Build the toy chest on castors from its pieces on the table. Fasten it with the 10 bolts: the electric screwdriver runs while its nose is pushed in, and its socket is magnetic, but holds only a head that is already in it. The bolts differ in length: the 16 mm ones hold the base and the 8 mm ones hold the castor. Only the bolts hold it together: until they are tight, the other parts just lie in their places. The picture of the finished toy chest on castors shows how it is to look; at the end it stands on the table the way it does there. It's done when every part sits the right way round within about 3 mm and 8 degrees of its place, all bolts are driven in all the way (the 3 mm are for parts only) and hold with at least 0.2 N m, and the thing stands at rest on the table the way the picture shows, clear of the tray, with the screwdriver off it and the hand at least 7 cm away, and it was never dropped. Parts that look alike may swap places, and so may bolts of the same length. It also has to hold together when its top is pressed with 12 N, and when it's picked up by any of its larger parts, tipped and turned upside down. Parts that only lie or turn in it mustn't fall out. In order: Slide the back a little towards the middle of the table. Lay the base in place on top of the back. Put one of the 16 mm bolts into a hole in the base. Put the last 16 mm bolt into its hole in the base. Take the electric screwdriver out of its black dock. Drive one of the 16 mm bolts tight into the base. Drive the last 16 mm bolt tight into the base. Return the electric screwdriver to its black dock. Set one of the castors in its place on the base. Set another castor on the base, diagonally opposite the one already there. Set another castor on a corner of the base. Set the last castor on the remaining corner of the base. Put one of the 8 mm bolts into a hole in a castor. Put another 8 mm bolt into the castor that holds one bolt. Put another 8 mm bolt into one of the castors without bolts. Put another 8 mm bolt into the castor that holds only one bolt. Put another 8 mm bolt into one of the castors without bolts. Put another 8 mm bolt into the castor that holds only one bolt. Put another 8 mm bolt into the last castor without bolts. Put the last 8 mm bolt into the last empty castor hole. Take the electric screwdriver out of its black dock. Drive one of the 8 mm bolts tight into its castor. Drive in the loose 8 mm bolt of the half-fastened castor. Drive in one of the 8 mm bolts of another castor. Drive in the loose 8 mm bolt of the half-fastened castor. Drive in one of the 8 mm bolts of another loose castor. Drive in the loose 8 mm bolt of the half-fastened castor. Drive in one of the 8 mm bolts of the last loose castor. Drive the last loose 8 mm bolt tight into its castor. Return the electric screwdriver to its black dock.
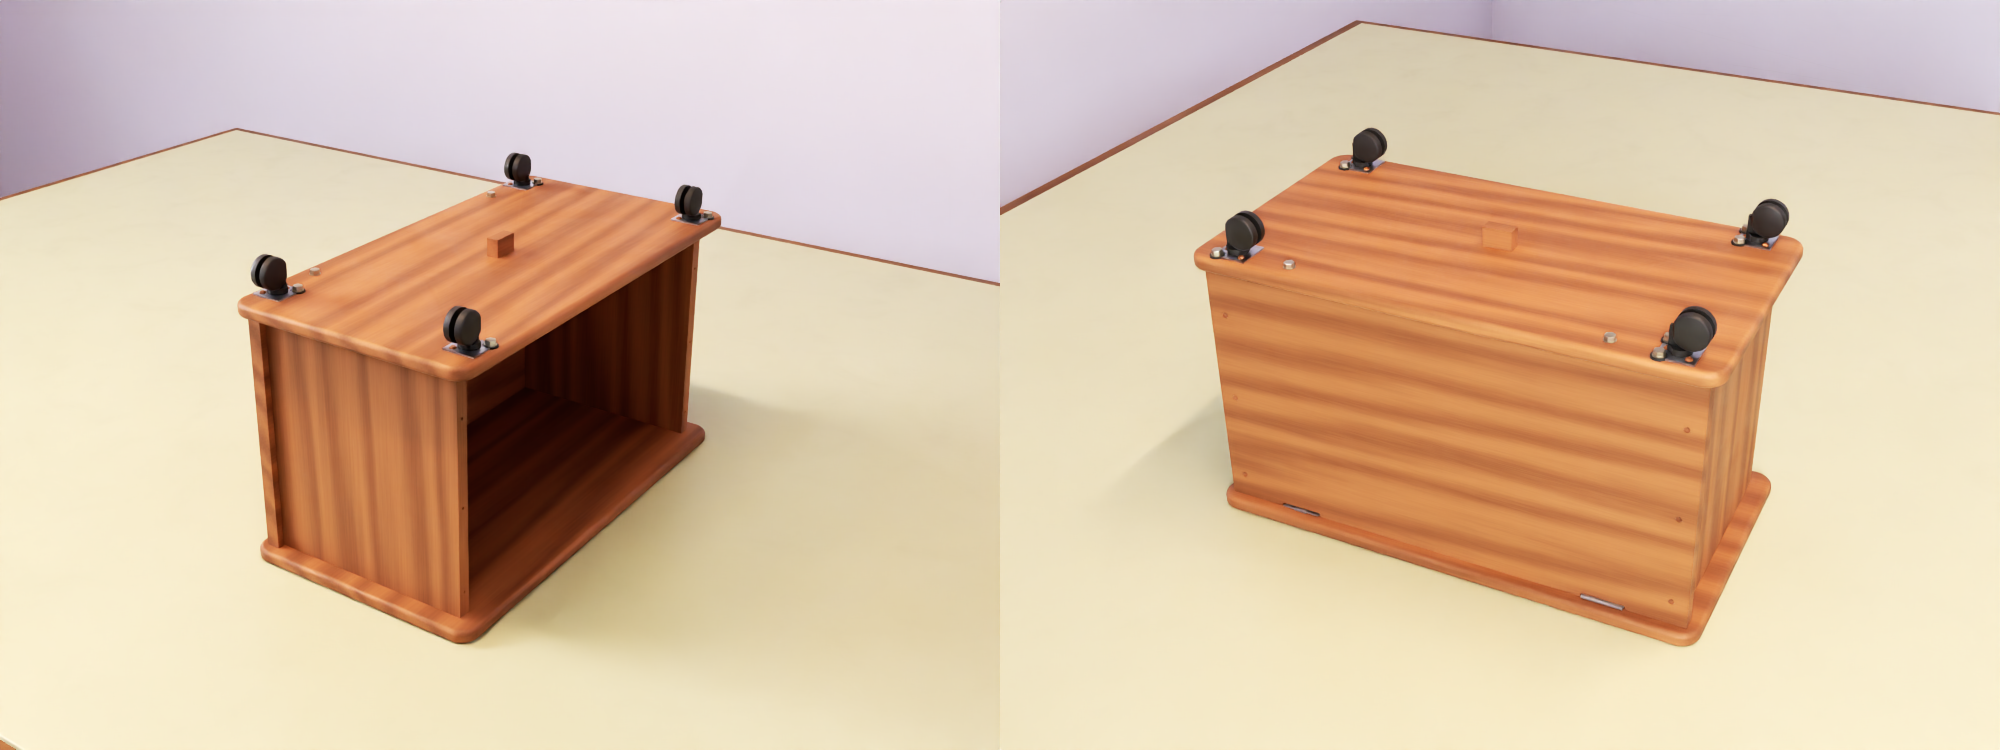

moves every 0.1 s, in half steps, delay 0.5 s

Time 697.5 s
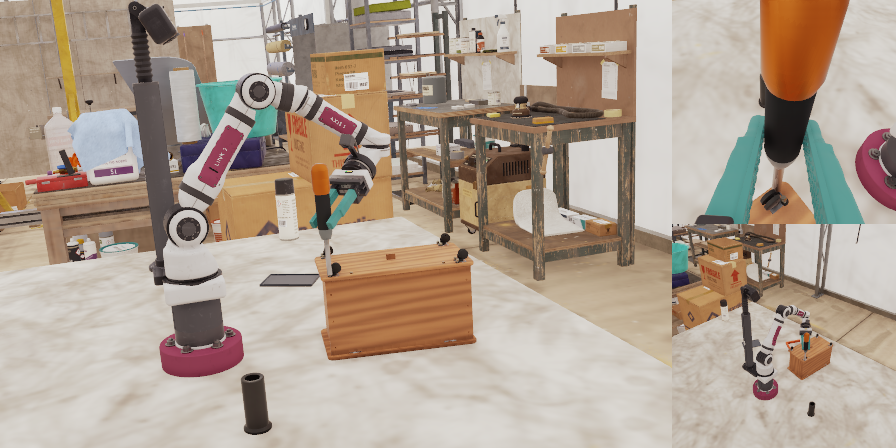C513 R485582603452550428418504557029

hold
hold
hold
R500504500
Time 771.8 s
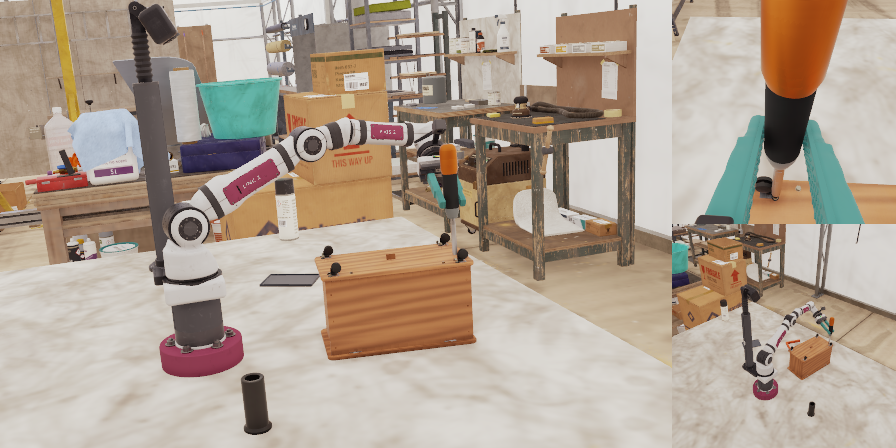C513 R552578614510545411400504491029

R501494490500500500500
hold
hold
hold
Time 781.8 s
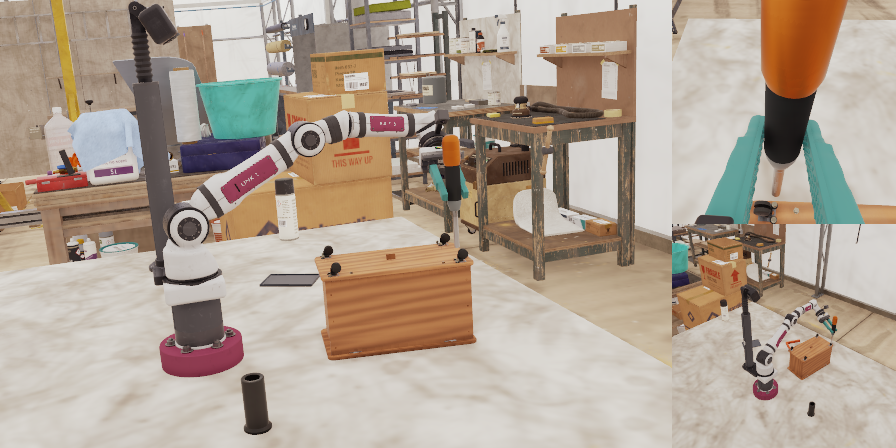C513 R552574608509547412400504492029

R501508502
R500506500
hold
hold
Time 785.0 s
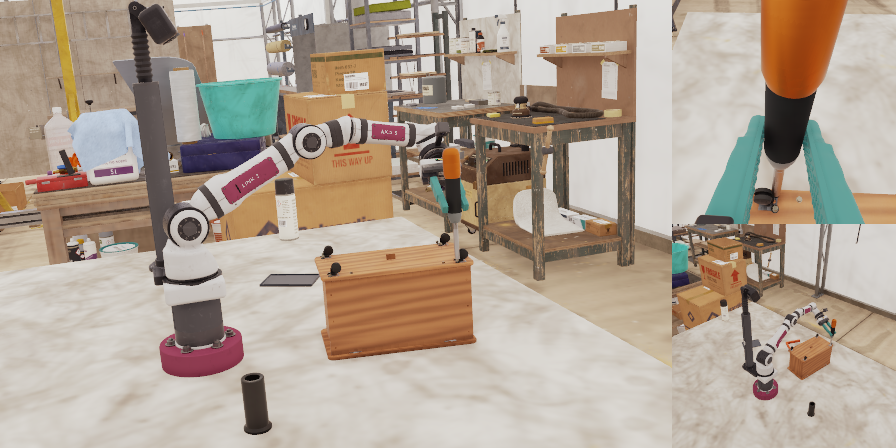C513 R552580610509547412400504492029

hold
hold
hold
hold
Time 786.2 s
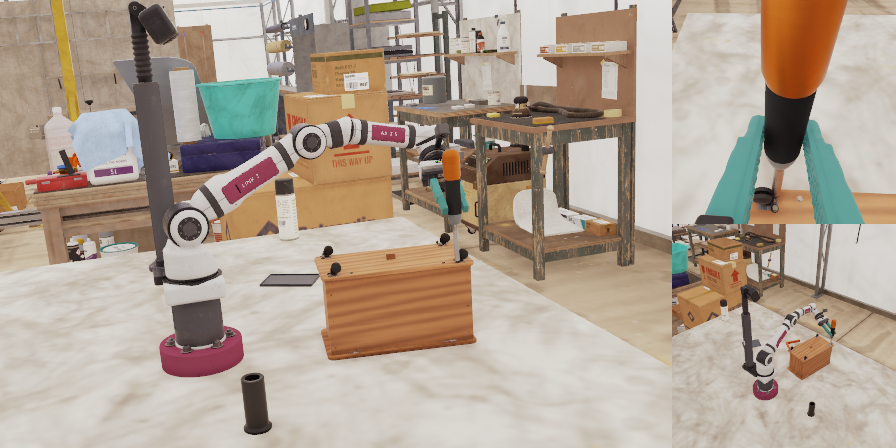C513 R552581610509546412400504492029

R498500501
hold
R500502500
hold
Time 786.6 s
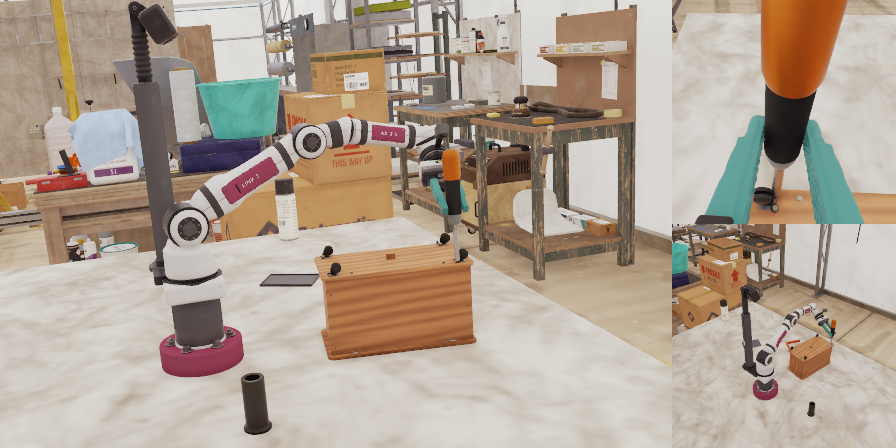C513 R552581610509546412400504492029

hold
R499500503
hold
hold
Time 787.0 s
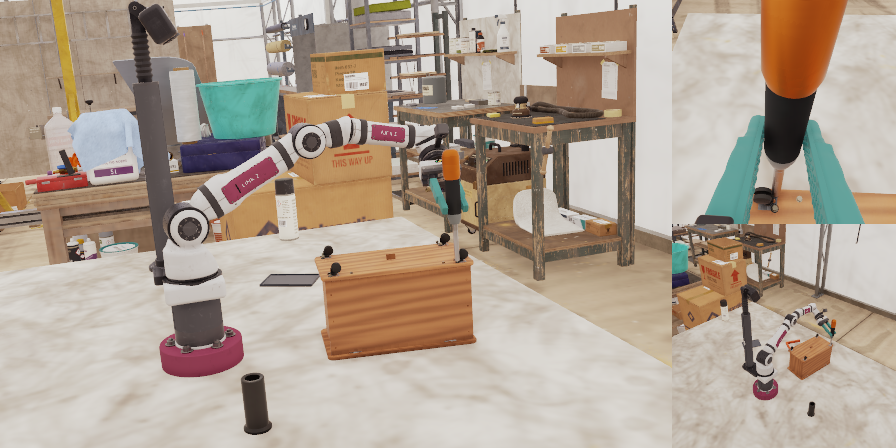C513 R552581610510546412400505492029

R500502500
hold
hold
hold
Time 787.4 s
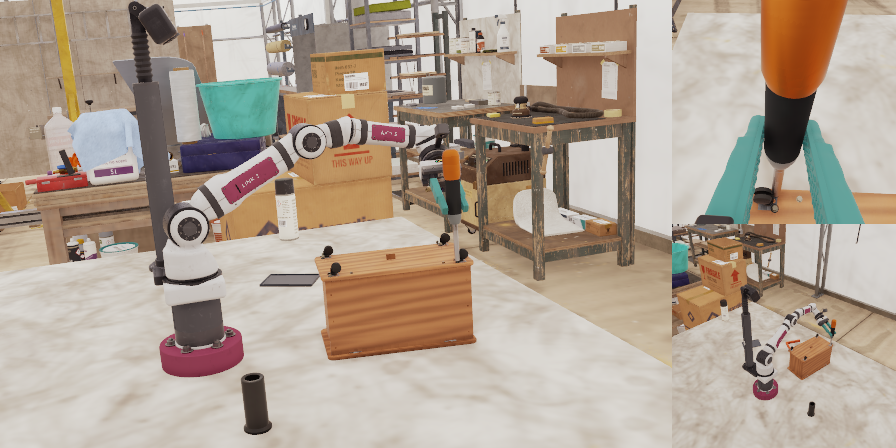C513 R552581610509546412400504492029

hold
hold
R500502500
hold
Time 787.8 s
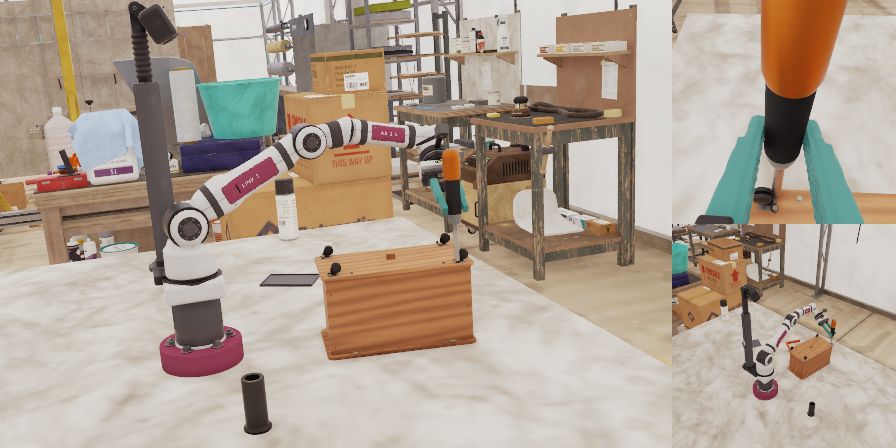C513 R552581610509546412400504492029

hold
hold
hold
hold
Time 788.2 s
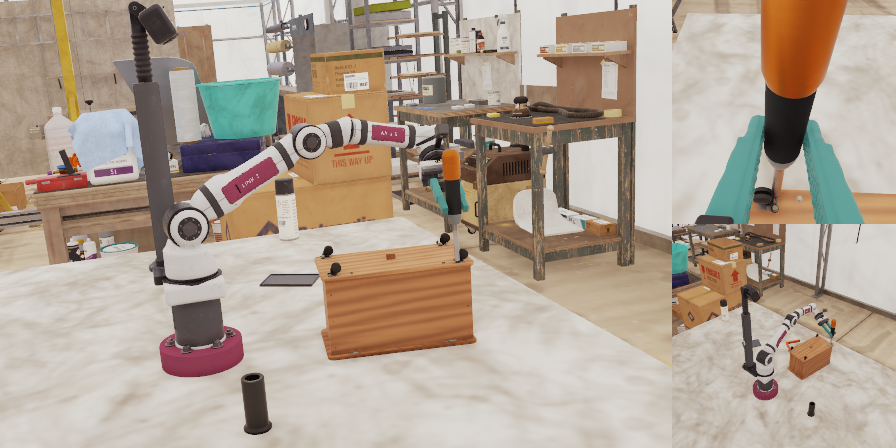C513 R552581610509546412400504492029

R500504500
hold
R500506500
hold
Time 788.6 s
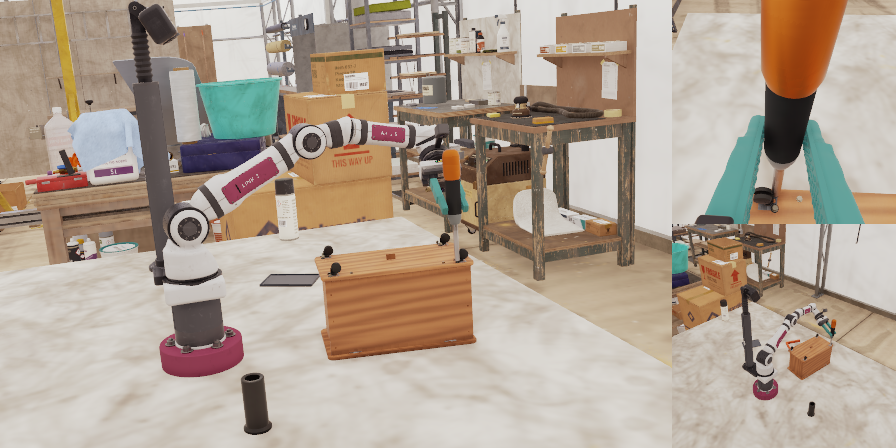C513 R552581610509546412400504492029

R500506500
hold
R500506500
R500506500
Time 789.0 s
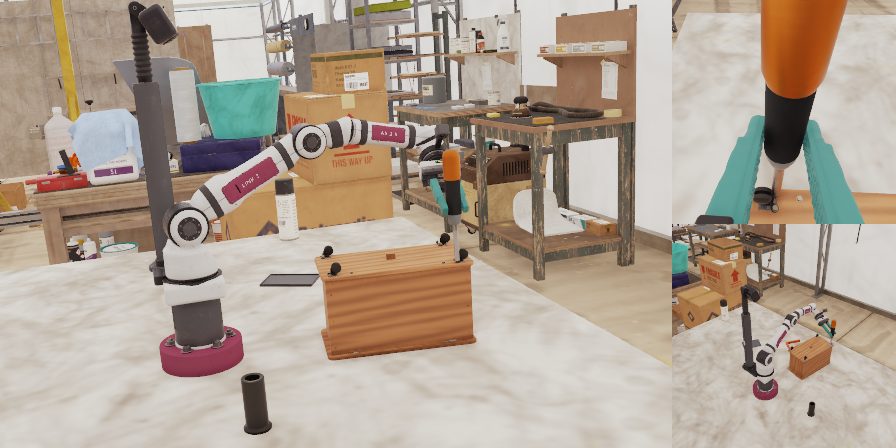C513 R552581610509546412400504492029

R500506500
R500506500
hold
R500506500
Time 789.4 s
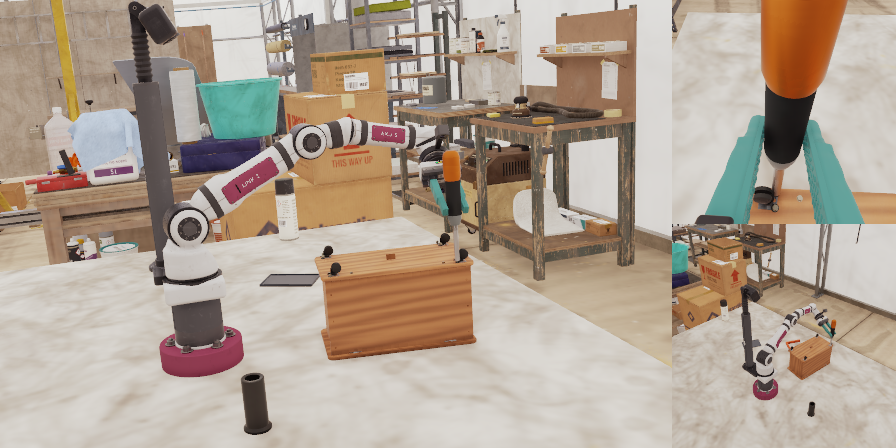C513 R552582610510546412400504491029

hold
R500506500
hold
R500506500
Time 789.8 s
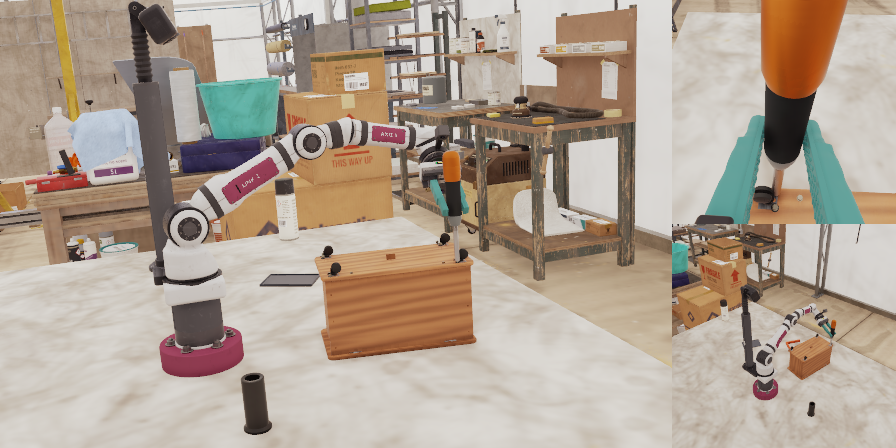C513 R552582610509546412400504491029

hold
R500506500
hold
R500506500
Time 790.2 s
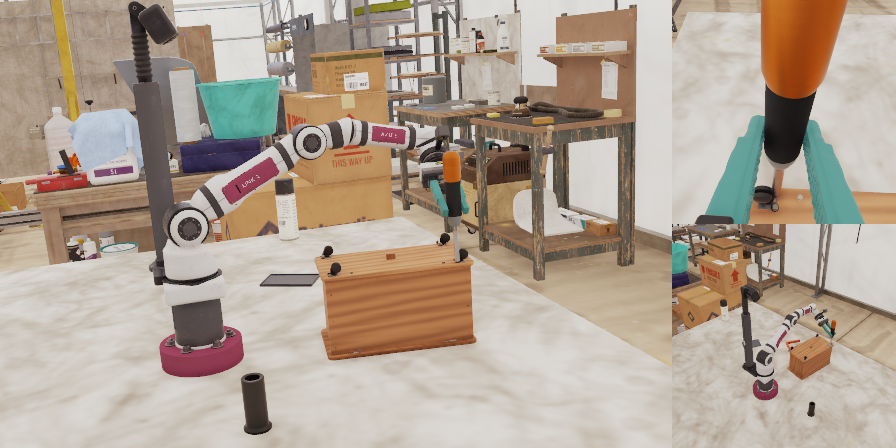C513 R552582610509546412400504491029

hold
R500506500
hold
R500506500
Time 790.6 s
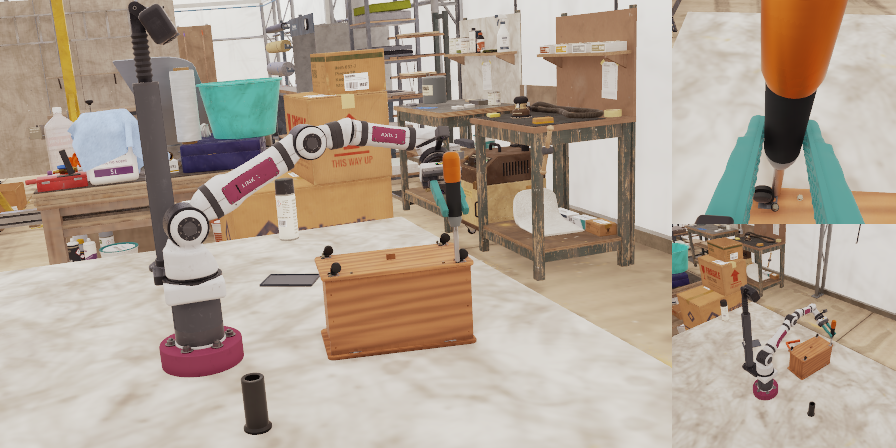C513 R552582610509546412400504491029

hold
hold
R500506500
hold
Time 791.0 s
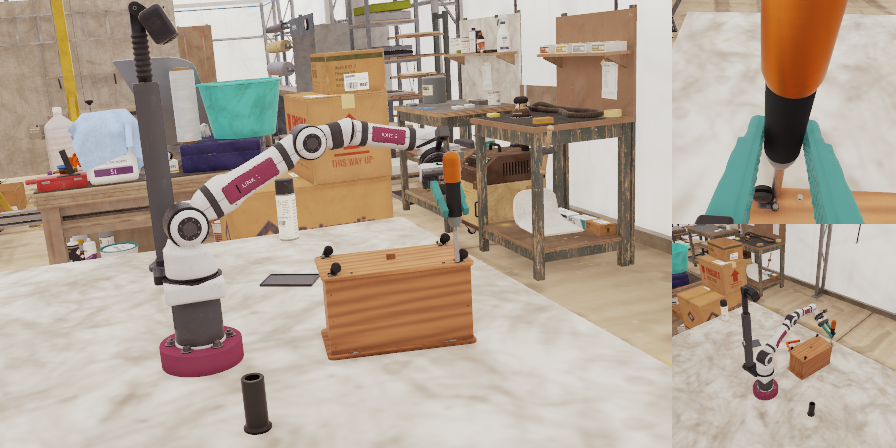C513 R552582610509546412400504491029

hold
hold
R497506499
hold
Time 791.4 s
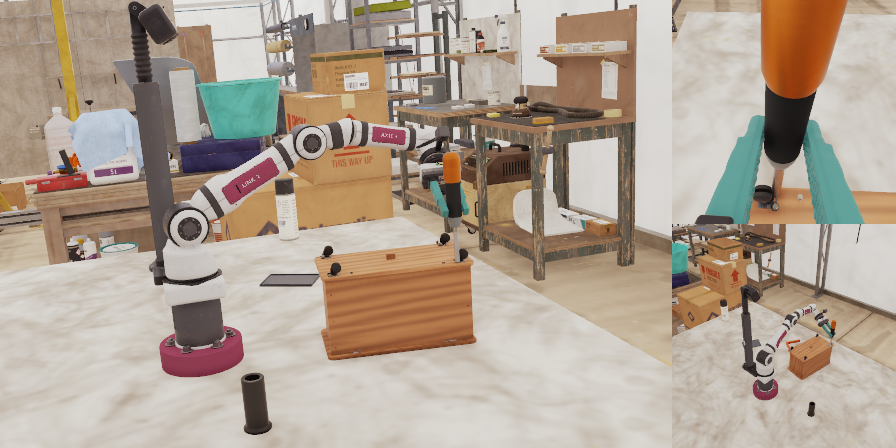C513 R552583610509546412400504491029

R500506500
hold
hold
hold
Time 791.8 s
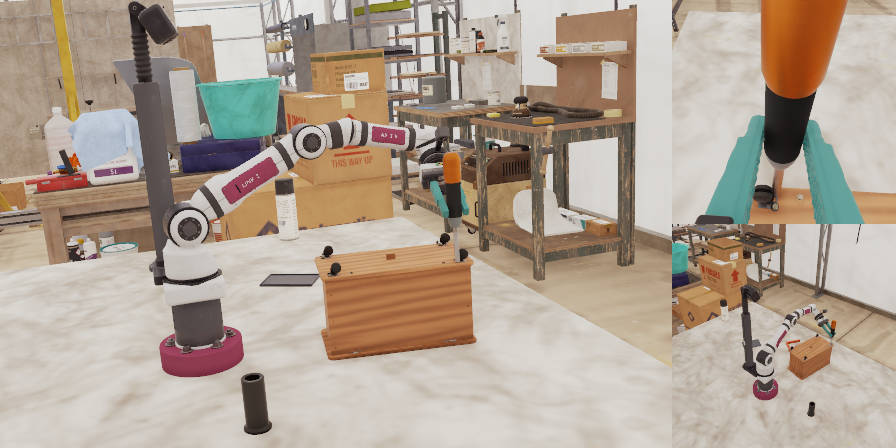C513 R552583610510546412400504491029

hold
hold
hold
hold
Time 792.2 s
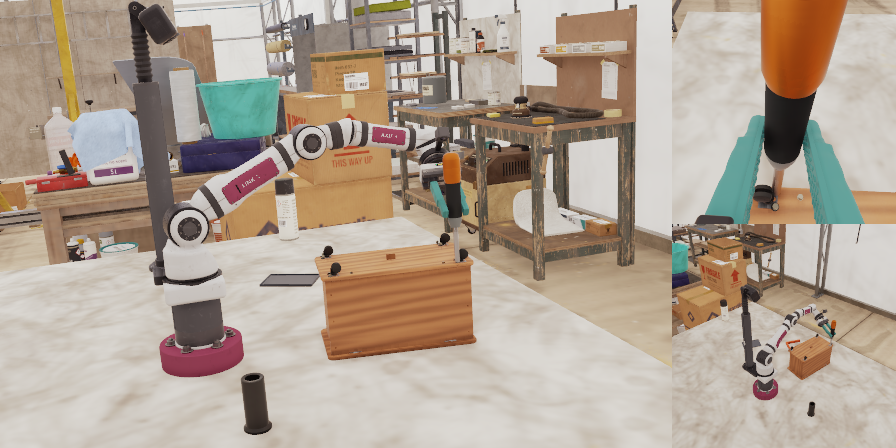C513 R552583610509546412400504491029

hold
hold
hold
hold
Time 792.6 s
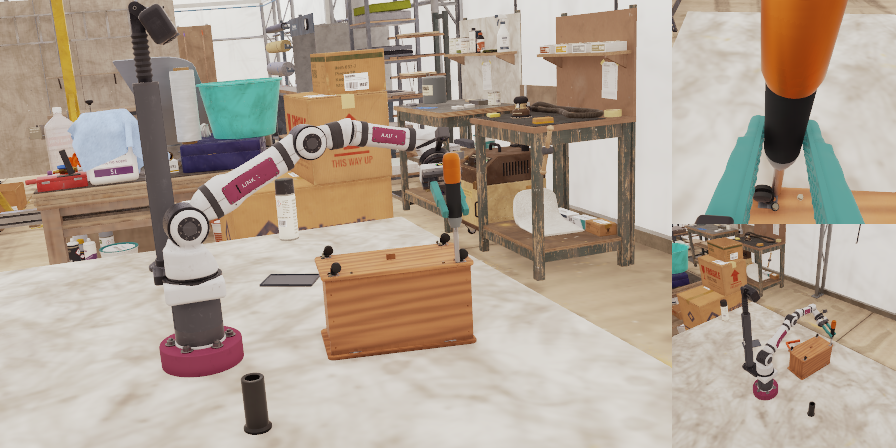C513 R552583610510546412400504491029

hold
hold
hold
hold
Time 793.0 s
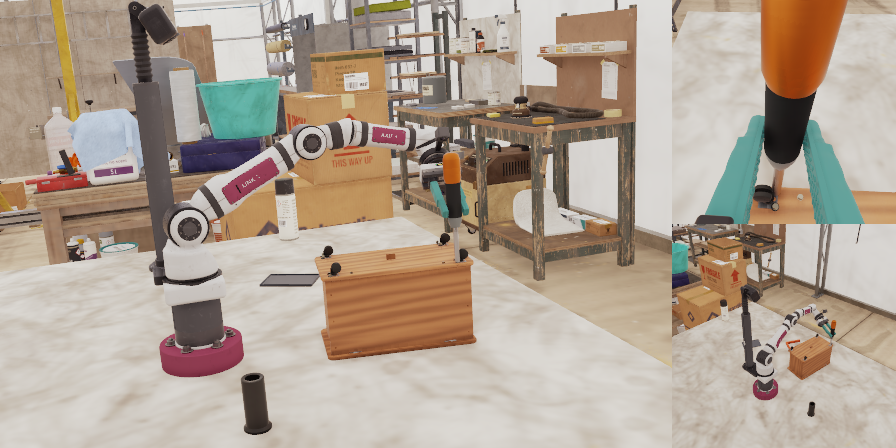C513 R552583610510546412400504491029

hold
hold
hold
hold
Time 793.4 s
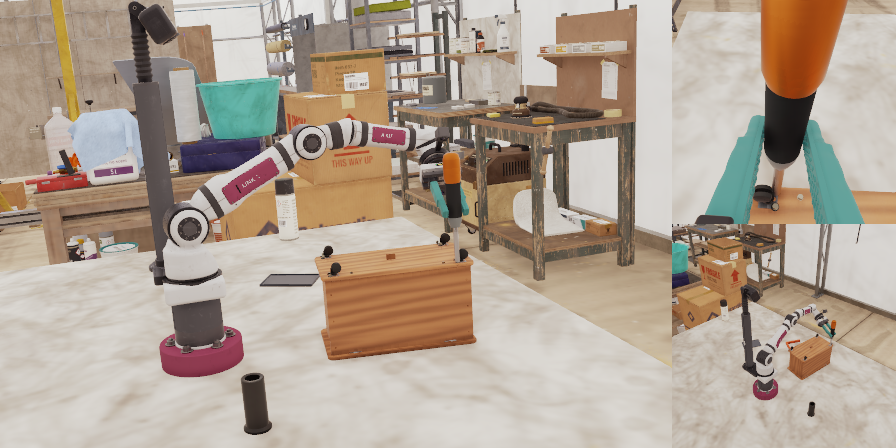C513 R552583610510546412400504491029

hold
hold
hold
hold
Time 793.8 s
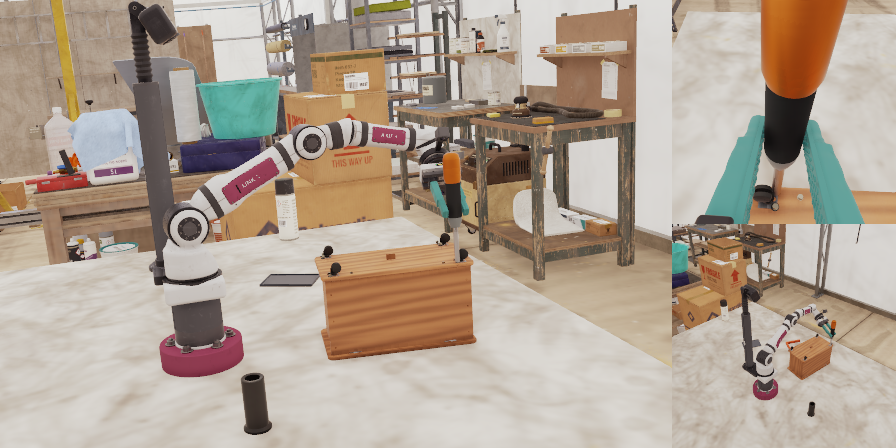C513 R552583610509546412400504491029

hold
hold
hold
hold
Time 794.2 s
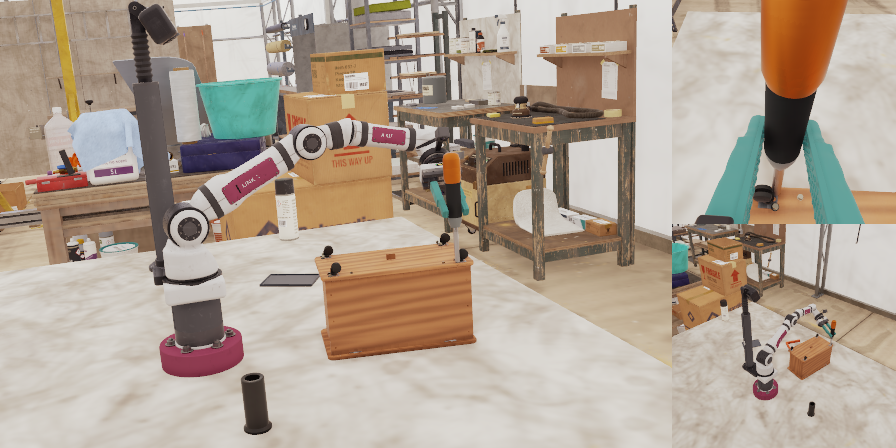C513 R552583610509546412400504491029

hold
hold
hold
hold
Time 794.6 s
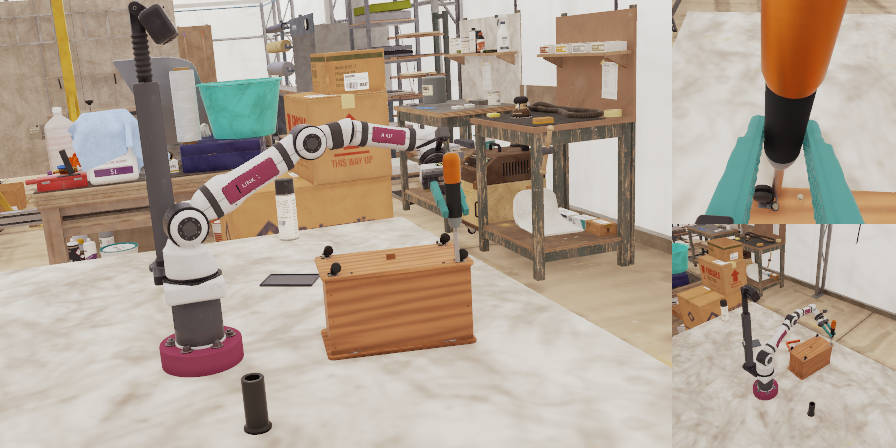C513 R552583610509546412400504491029

hold
hold
hold
hold
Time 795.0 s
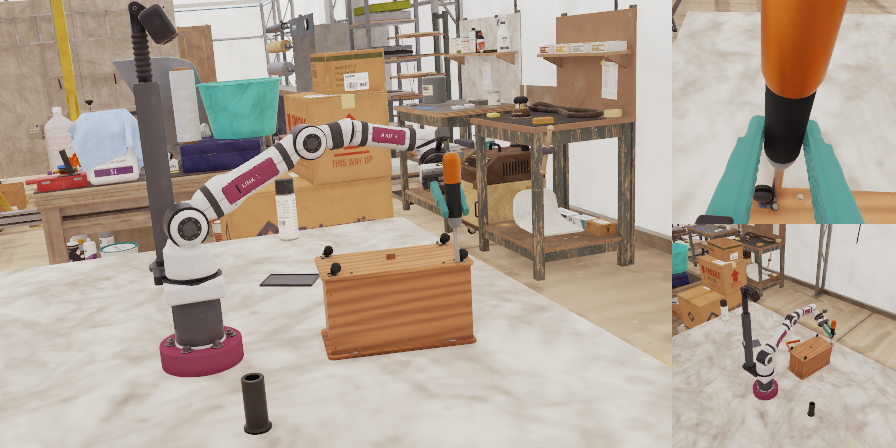C513 R552583610509546412400504491029

hold
hold
hold
hold
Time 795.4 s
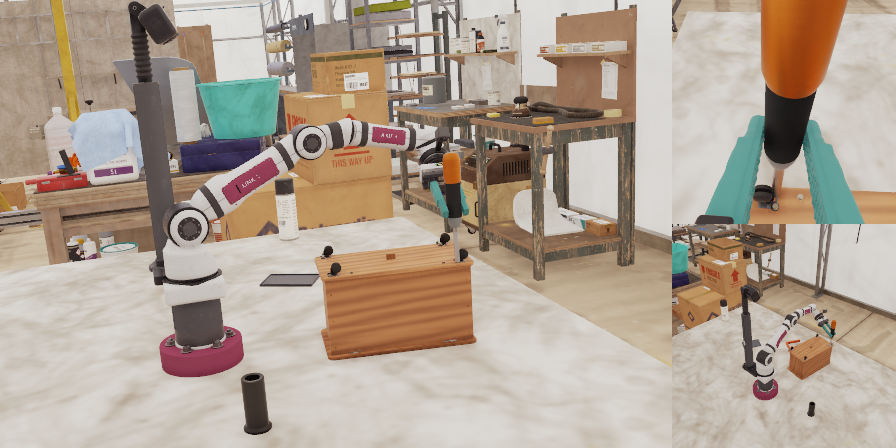C513 R552583610509546412400504491029

hold
hold
hold
hold
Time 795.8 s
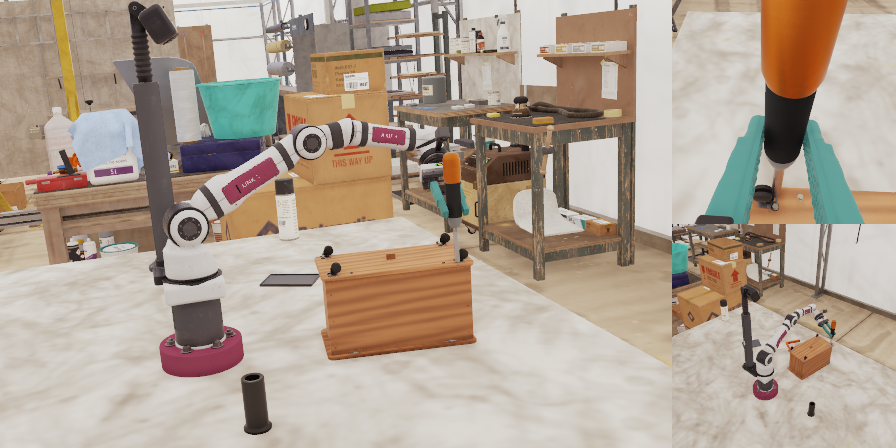C513 R552583610509546412400504491029

hold
hold
hold
hold
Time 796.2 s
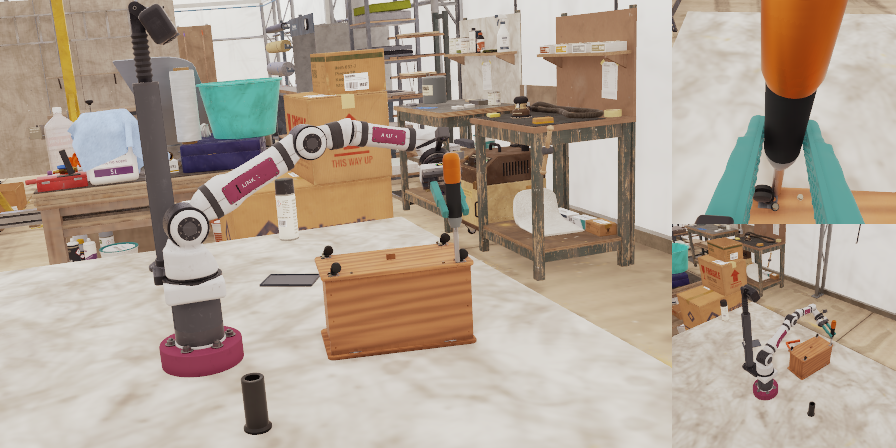C513 R552583610509546412400504491029

hold
hold
hold
hold
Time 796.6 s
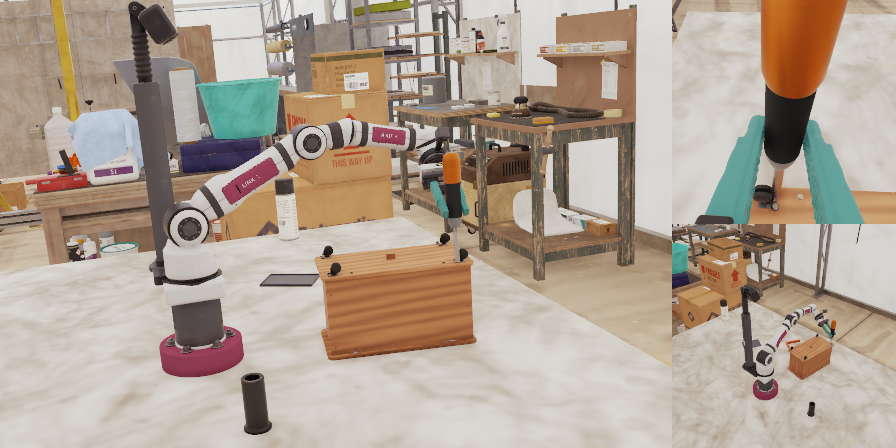C513 R552583610509546412400504491029

hold
hold
hold
hold
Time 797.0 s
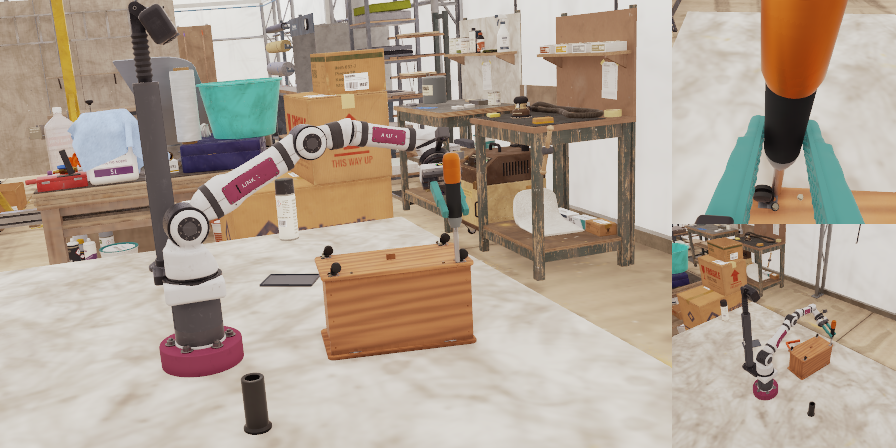C513 R552583610509546412400504491029

hold
hold
hold
hold
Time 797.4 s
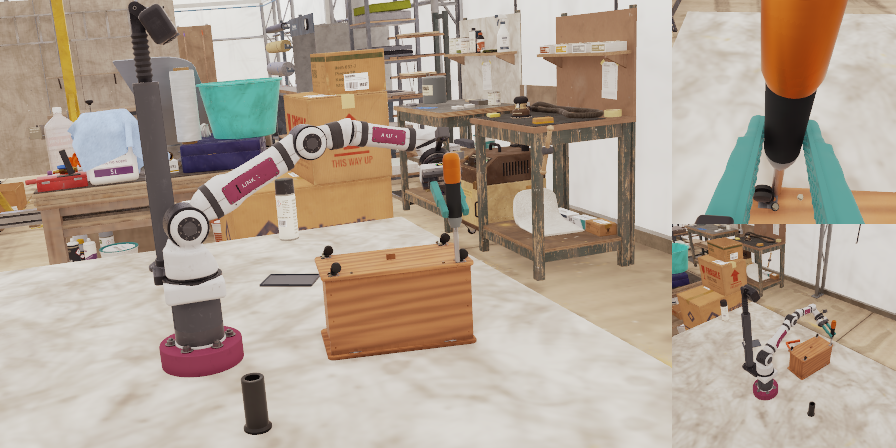C513 R552583610509546412400504491029

hold
hold
R500504500
R500502500
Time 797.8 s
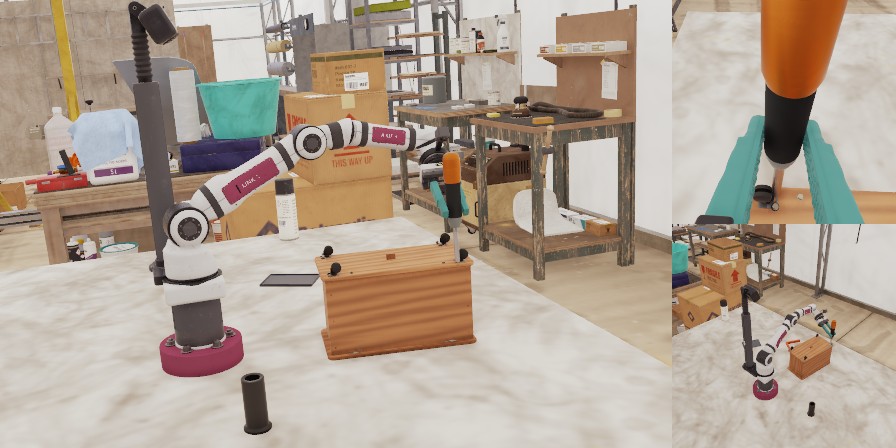C513 R552583610509546412400504491029

R500502500
R500500500
R500498500
R500496500
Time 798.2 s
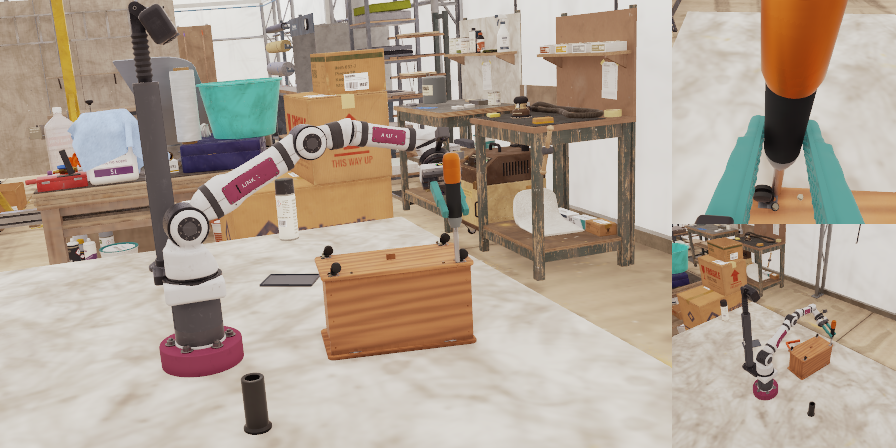C513 R552583610509546412400504491029

R500494500
R500490500
R498482501
R498474501
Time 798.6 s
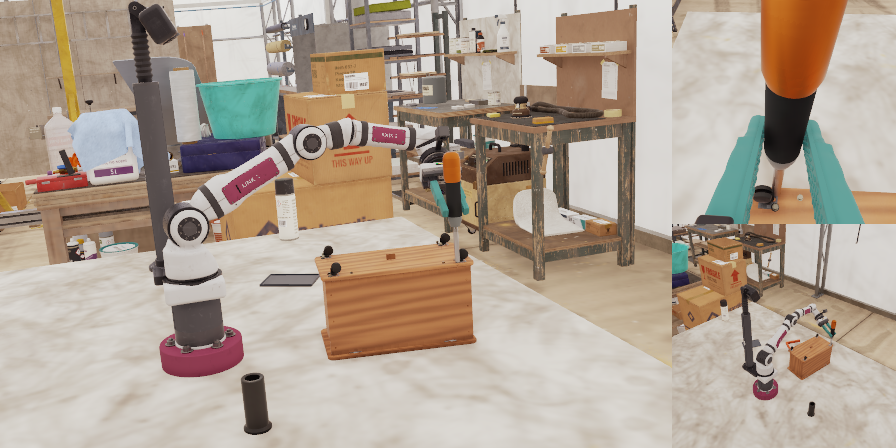C513 R552582610509546412400504491029

R498470501
R498462511500498500500
R498456526500494500500
R496454544499490498500
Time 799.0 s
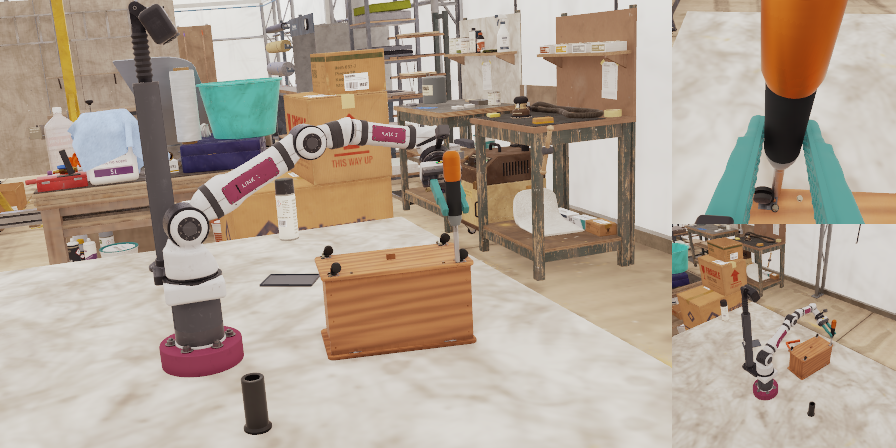C513 R552581609509547412400504492029

R494460559499488498500
R494474577500486500500
R493490587498484501500
R493508589497482499500
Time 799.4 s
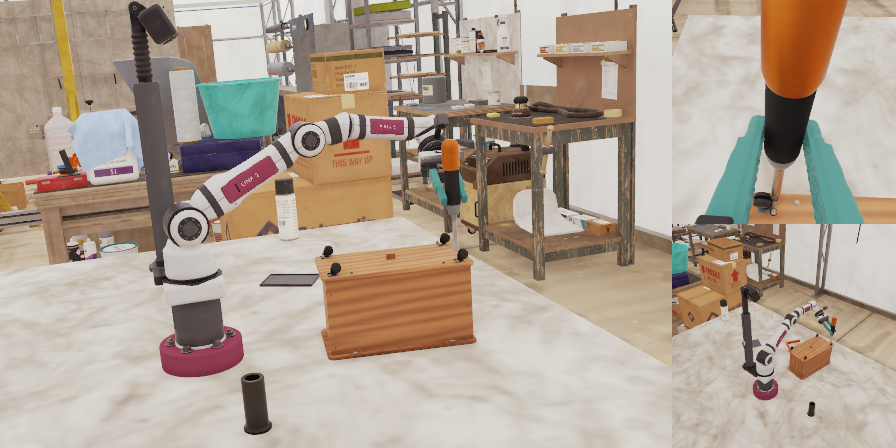C513 R552575610510547412400504491029

R491520580499484498500
R493524565500488500500
R495524547501490502500
R499520527
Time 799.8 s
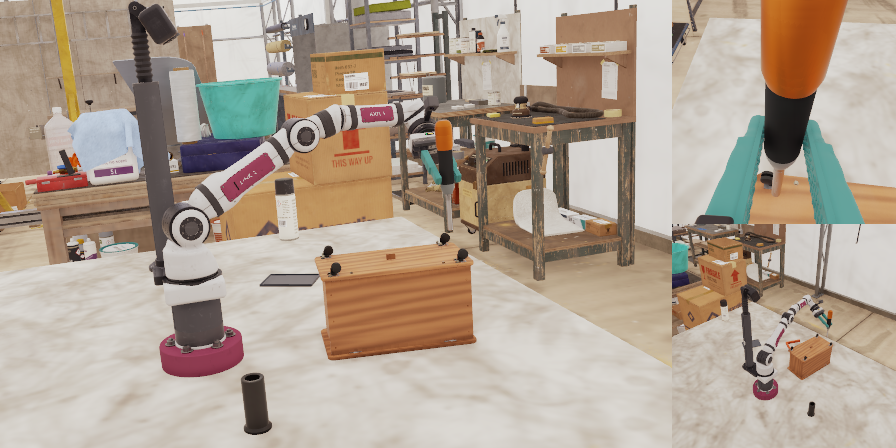C513 R551568620516547413401505484029

R500514514
hold
R499502503
hold
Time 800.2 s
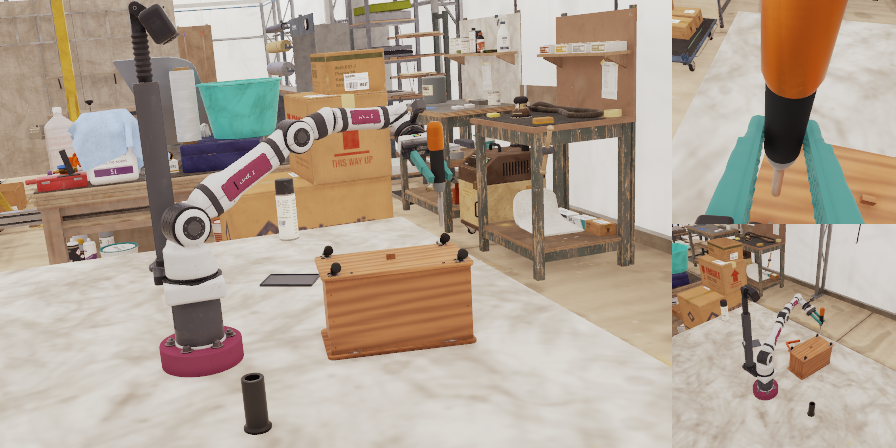C513 R549571639527546415404505472029

R500498500
hold
hold
hold
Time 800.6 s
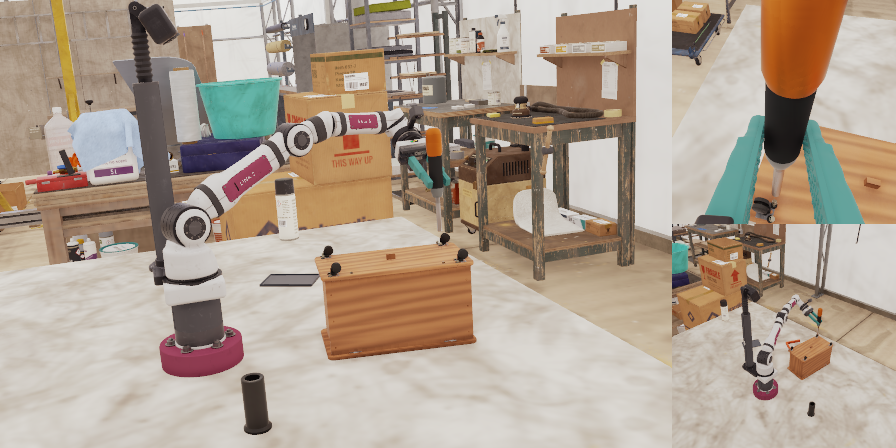C513 R549574643529547416405504470029

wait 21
R499498503499498498500
R498498508
R497498514497498499500
R500498517
R498498518497496499500
R497498517497496499500
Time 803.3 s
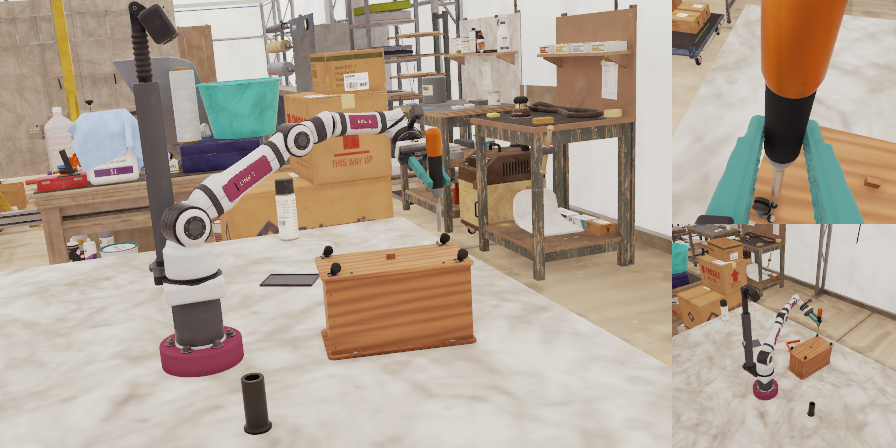C513 R549574643529547416405504470029

R497498514
hold
R499498503
hold
